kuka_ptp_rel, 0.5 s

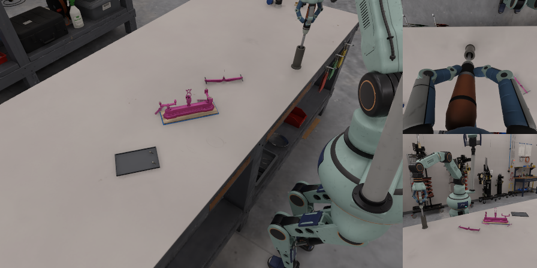R joints 50 38 69 4 67 -111, 374 -467 228, -4 -3 -100, 50 86 -4, 22, tips 0 -25 144, 14 7 142, -14 7 142. Torso joints 253. Base. Camera -13 787 836, 42 -55 -73, -80 -60 -1

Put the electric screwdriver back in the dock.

PTP_REL {A1 -0.46, A2 2.73, A3 3.56, A4 0.20, A5 -6.33, A6 -0.08}
GRIP(7.1)
